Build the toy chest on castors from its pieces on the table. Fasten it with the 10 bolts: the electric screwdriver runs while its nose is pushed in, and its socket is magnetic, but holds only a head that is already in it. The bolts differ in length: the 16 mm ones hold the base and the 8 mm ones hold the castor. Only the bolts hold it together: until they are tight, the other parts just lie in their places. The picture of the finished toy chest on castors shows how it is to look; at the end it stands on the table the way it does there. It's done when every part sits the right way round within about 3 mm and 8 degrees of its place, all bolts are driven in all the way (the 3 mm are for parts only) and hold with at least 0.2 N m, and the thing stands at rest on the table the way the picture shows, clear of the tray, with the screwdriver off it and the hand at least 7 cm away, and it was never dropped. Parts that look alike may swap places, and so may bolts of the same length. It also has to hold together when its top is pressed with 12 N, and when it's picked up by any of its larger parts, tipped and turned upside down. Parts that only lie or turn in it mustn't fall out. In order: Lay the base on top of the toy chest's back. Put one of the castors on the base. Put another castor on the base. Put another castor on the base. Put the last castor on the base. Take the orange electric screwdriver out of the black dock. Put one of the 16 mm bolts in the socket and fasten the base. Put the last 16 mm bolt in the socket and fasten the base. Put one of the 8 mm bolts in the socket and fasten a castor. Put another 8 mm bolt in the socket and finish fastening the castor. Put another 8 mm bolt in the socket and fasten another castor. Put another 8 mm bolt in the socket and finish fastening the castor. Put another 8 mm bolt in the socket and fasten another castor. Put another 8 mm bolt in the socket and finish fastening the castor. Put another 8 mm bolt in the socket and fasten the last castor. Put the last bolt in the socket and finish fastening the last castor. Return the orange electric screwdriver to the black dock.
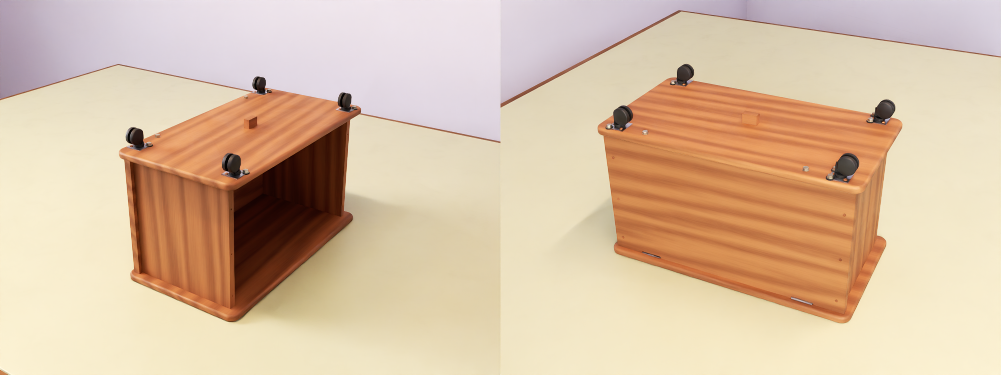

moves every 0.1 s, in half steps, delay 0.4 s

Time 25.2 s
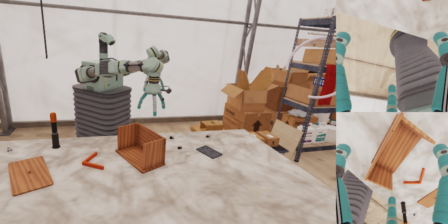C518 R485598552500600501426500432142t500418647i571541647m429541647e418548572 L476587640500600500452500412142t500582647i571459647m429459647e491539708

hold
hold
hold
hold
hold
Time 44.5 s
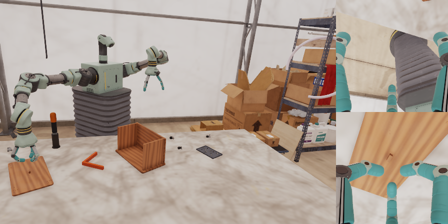C518 R337658499500600501580499560030t500477633i520512633m480511633e313572560 L476587640500600500452500412142t500582647i571459647m429459647e491541708

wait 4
R499500503
R501508502
R501524502498500501500
R502542504
R502554504
R501560502
R501558502
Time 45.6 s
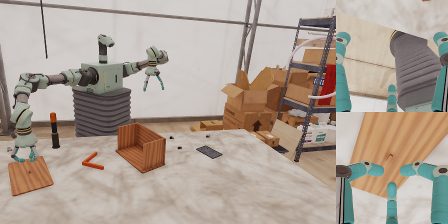C518 R337659499500600501580499560030t500477633i520512633m480511633e313573560 L476587640500600500452500412142t500582647i571459647m429459647e491541708

R499550503
R499540503
R499528503498500501500
R500520504
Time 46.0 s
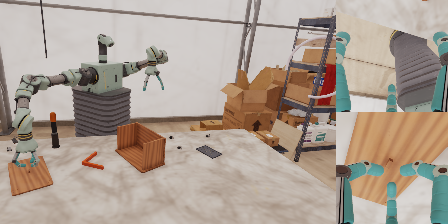C518 R337667498500600500580500560030t500477633i520512633m480511633e315575558 L476587640500600500452500412142t500582647i571459647m429459647e491541708

R499512503
R499506503
hold
hold
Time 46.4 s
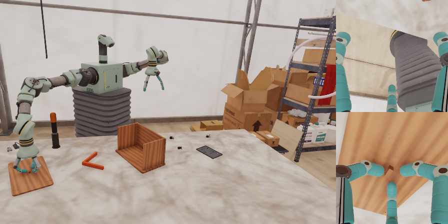C518 R337674498500600500580500560030t500477633i520512633m480511633e318578557 L476587640500600500452500412142t500582647i571459647m429459647e491541708

hold
hold
hold
hold
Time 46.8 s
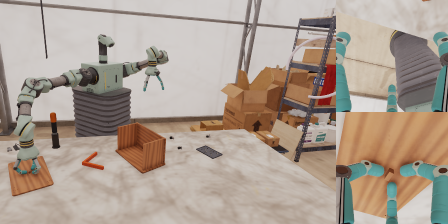C518 R337675498499600500580501560030t500477633i520512633m480511633e319579556 L476587640500600500452500412142t500582647i571459647m429459647e491541708

hold
R500500504
R499504503
R500506504
R499506503t500503500i498499500m502499500
Rt500505498i494497497m506497497
Rt500509495i489493493m511494493
Rt500511493i485491490m515492490
R502502504t500508497i490494494m510494494
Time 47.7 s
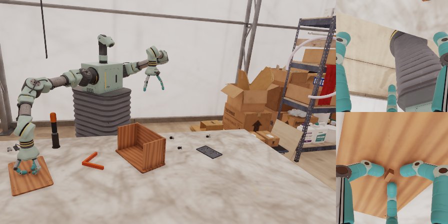C518 R337675498499600500580501560030t500477633i520512632m480511632e319579556 L476587640500600500452500412142t500582647i571459647m429459647e491541708

R502500504t500494504i508504506m493504506
R502502504t500494505i508503507m492503507
Rt500497503i503500504m496501504
Rt500501500i496498499m503497499
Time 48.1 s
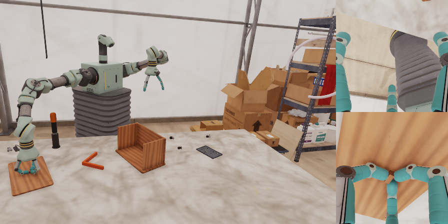C518 R337677498499600500580501560008t500485628i509506626m491506626e319580556 L476587640500600500452500412142t500582647i571459647m429459647e491541708

Rt500503499i495497498m505497498
Ri495497498m505497498
Rt500506499i493496496m507496496
R500504504t500506498i492495495m508495495
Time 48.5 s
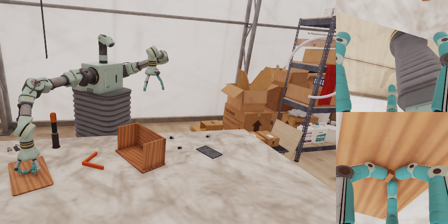C518 R337676498499600499580501560015t500482630i513507630m487508630e320580556 L477587640500600500452500412142t500582647i571459647m429459647e491541708

Rt500507497i492494494m508494494
R500506504t500509497i491493493m510493493
Ri490493493
hold
R500506504
Rt500509496
